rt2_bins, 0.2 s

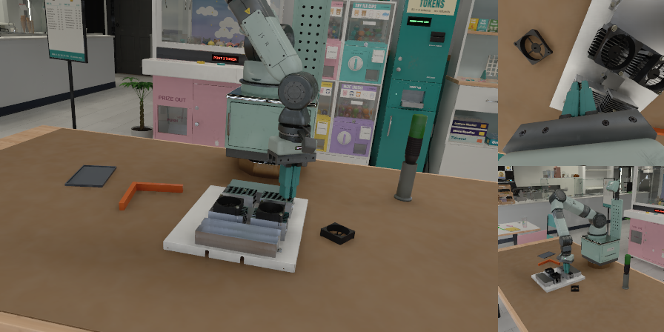R 377 94 86, 1 0 -100, 58 -81 0, 6. Camera 1210 152 428, -93 -17 -33, -20 98 7

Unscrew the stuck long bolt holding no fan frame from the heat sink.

0 128 128 128 128 128 128 255
